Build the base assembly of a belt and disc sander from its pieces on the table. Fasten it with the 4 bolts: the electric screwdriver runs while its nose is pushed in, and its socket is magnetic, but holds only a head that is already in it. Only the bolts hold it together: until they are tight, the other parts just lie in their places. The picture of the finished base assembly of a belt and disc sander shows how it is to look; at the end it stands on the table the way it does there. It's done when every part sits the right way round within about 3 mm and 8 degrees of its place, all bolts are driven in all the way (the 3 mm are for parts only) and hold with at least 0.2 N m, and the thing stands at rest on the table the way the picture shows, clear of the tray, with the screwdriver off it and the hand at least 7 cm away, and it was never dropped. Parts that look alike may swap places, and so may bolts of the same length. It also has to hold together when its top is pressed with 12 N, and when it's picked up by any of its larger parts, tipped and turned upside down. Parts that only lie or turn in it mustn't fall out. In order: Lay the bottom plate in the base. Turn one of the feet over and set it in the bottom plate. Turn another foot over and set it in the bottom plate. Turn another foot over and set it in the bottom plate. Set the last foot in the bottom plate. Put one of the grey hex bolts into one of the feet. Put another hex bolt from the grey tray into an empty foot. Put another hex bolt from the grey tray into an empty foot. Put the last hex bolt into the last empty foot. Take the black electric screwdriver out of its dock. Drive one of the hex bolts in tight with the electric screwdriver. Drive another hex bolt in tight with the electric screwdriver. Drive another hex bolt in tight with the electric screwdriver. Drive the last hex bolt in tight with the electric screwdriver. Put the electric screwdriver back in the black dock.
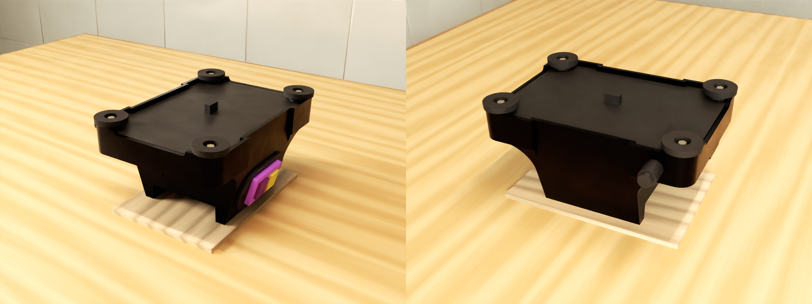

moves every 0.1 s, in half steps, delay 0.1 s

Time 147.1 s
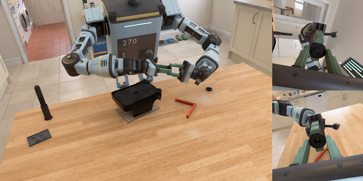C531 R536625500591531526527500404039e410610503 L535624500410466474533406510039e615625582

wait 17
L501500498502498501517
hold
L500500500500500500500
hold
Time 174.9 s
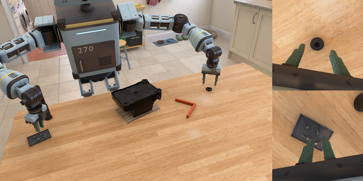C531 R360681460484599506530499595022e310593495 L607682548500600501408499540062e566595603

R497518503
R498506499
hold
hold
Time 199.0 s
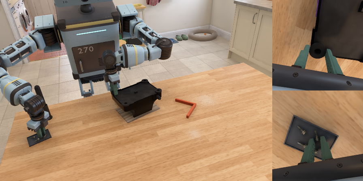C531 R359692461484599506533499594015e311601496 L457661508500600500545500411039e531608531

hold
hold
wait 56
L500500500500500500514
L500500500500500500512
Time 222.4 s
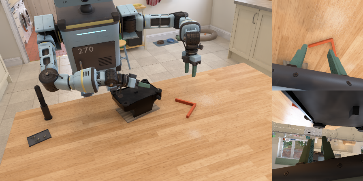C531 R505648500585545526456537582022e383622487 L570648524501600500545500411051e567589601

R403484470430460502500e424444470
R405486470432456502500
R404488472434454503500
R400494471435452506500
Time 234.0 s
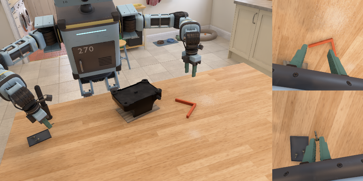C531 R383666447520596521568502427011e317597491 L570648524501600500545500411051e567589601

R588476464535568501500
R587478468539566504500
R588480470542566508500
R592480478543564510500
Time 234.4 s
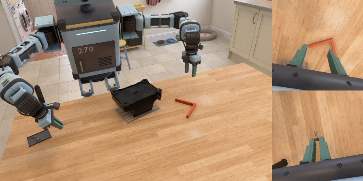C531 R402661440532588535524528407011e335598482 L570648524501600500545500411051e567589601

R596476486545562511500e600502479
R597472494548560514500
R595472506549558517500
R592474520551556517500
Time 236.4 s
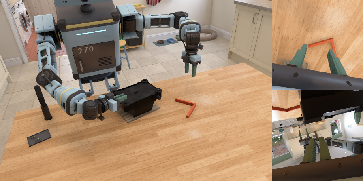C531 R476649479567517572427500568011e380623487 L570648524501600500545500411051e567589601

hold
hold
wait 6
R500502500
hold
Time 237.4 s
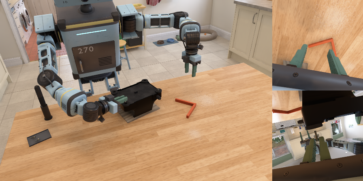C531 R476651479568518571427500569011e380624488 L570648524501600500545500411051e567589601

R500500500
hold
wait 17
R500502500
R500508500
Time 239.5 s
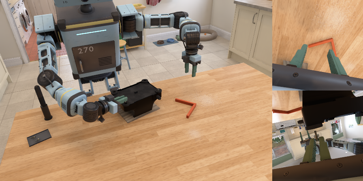C531 R476651479568518571427500569011e381624488 L570648524501600500545500411051e567589601

R500510500
R500510500
R501510498
R501510498
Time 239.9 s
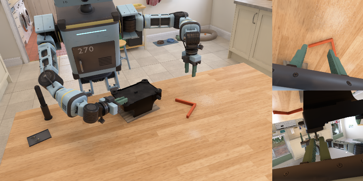C531 R476653479568518571427500569011e381624488 L570648524501600500545500411051e567589601

R502506501
hold
R500502500
hold
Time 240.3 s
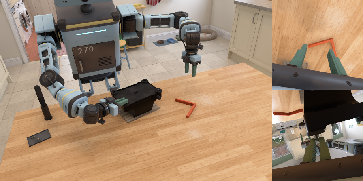C531 R476654479568518571427500569011e383625489 L570648524501600500545500411051e567589601

R500502500
R500502500
hold
hold
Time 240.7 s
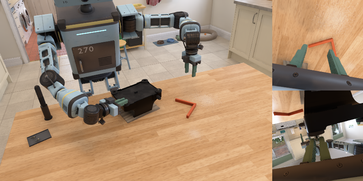C531 R476655479568518571427500569011e383625489 L570648524501600500545500411051e567589601

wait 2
R500502500
hold
R499504502
R502504501
R500504500
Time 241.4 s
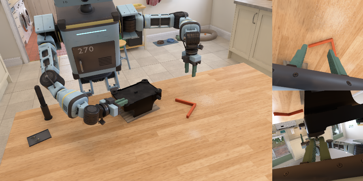C531 R476655479568518571427500569011e383625489 L570648524501600500545500411051e567589601

R500504500
R500504500
hold
R500502500
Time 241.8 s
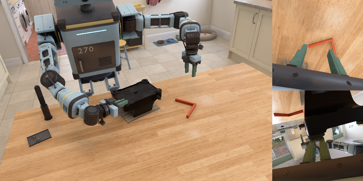C531 R476656479568518571427500569011e383625489 L570648524501600500545500411051e567589601

R500504500
R500506500
hold
hold
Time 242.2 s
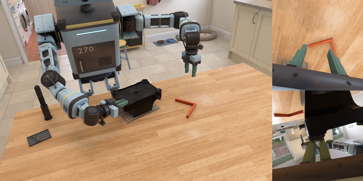C531 R476657479568518571427500569011e384625489 L570648524501600500545500411051e567589601

hold
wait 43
R500500500500500500515
R500500500500500500511
hold
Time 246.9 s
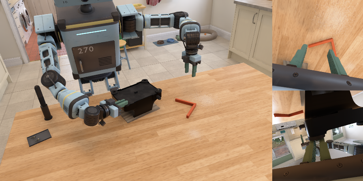C531 R476657479568518571427500569011e384625489 L570648524501600500545500411051e567589601

hold
hold
R497490497
R491476491
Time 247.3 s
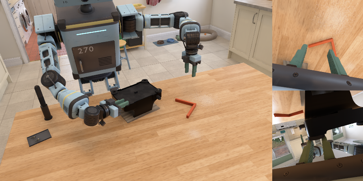C531 R476657479568518571427500569022e384626489 L570648524501600500545500411051e567589601

R473474474497500508500
R453482459494500519500
R434494444489500526500
R423504434488500530500
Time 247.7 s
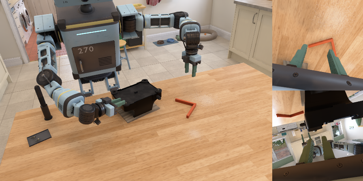C531 R470653474566524571428497569022e379622486 L570648524501600500545500411051e567589601

R419516428487502534500
R420524431485502533500e489458482
R420524431485504533500
R419520428485504533500
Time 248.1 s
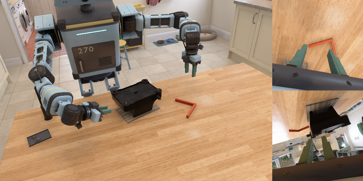C531 R453656459559545567430487571022e374613482 L570648524501600500545500411051e567589601

R415518433485504533500
R412518441483506532500
R405520449483506532500
R398520459483506532500e436474489
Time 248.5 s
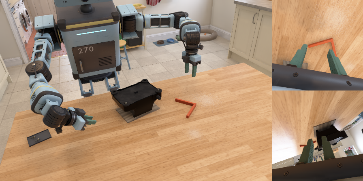C531 R435660445548566558437480575022e373607479 L570648524501600500545500411051e567589601

R395520473481508532500
R394520488482508530500
R394518500482508530500
R394516507480510529500
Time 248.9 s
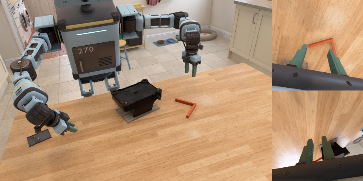C531 R413664439534582546447477581022e355602478 L570648524501600500545500411051e567589601

R395516518480510527500e396470522
R394516528480510527500
R397514537480510527500
R399514542480510527500
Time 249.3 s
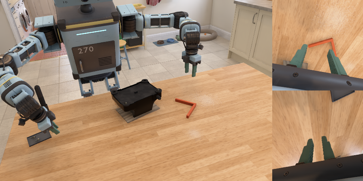C531 R390668442518594530458479588022e332596483 L570648524501600500545500411051e567589601

R401514543478510527500
R401516545477510526500
R406520542477510524500e431484549
R413524538480512523500
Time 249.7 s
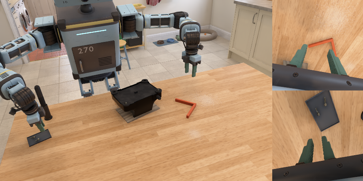C531 R368671451500599513469488594022e313592493 L570648524501600500545500411051e567589601

R434532528481510519500
R457540515484506516500
R478544508490504511500
R496536501494502506500
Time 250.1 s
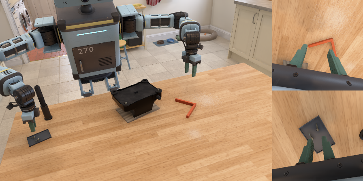C531 R353678457487599499477498597022e304592500 L569648524501600500545500411051e567589601

R500522500
hold
hold
hold
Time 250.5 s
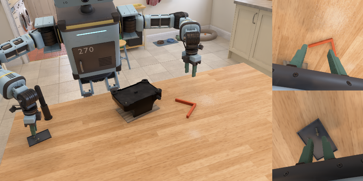C531 R352683457484599497477500597022e305594500 L570648524501600500545500411051e567589601

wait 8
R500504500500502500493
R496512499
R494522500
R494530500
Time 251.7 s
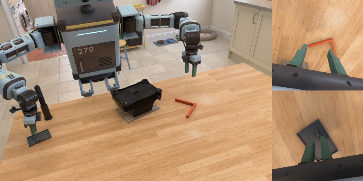C531 R352685457484599497478500598015e305595499 L570648524501600500545500411051e567589601

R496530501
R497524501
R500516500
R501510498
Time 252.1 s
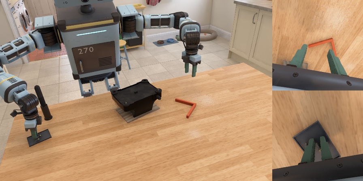C531 R351691457484599497478500598015e306597499 L570648524501600500545500411051e567589601

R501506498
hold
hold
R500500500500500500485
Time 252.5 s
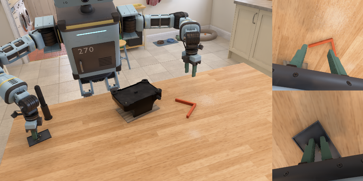C531 R351692457484599497478500598015e307598498 L570648524501600500545500411051e567589601

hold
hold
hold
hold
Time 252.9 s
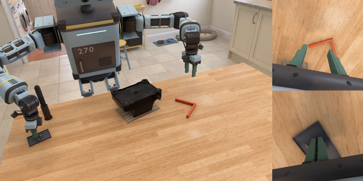C531 R351692457484599497478500598004e307598498 L570648524501600500545500411051e567589601

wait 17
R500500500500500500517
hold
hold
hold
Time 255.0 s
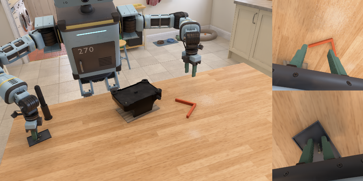C531 R351692457484599497478500598021e307598498 L570648524501600500545500411051e567589601

R500496500
R500486500
R500470500e495482503
R500452500500500500504
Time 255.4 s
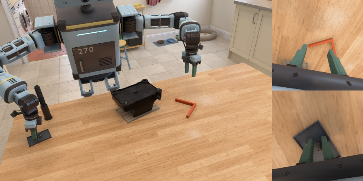C531 R351690457484599497478500598021e306597499 L570648524501600500545500411051e567589601

R502438501
R504444501500500500497
R506460500
R506500502
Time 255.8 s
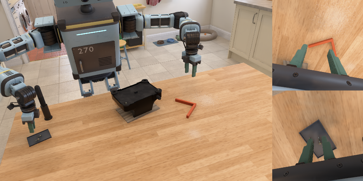C531 R351678457484599496478500598022e304592501 L570648524501600500545500411051e567589601

R504532499
R502538501501500503500
R502524501
hold
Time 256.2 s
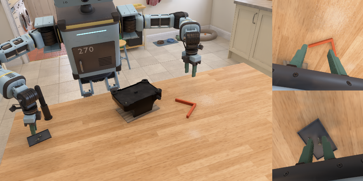C531 R352683457483599497478499598022e305594500 L570648524501600500545500411051e567589601

R500502500
hold
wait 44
R500498500
R500486500
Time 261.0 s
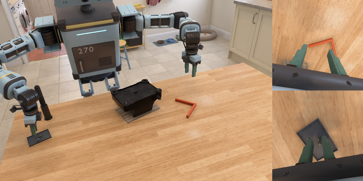C531 R352684457483599497478499598022e306595499 L570648524501600500545500411051e567589601

R504472501
R511458504e495480503
R523460508
R535482508500502500500
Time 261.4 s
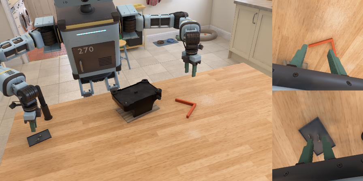C531 R354677458483599496478500598022e305592500 L569648524501600500545500411051e567589601

R539510509
R524530504
R506540502
R500534500499500497500
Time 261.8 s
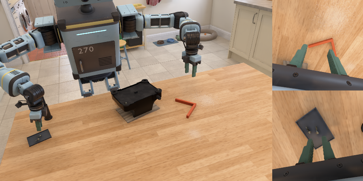C531 R360680459483599497479500598022e308593497 L570648524501600500545500411051e567589601

R498520499
R501508498
hold
hold
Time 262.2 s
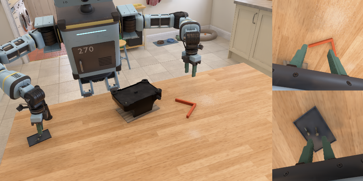C531 R360684459484599496479500598022e309595496 L570648524501600500545500411051e567589601

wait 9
R500500500500500500493
R497508501
R494518500
R494526500
R494530498e508506494
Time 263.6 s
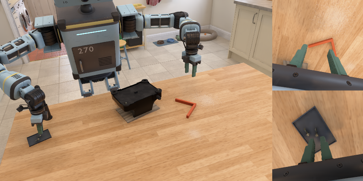C531 R359685459484599496479500598015e309596496 L570648524501600500545500411051e567589601

R496528499
R498518499
R500510500
R500506500
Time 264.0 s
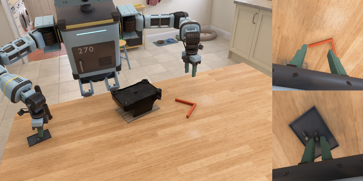C531 R359691459484599496479500598015e310598496 L570648524501600500545500411051e567589601

hold
hold
R501500498500500500485
hold
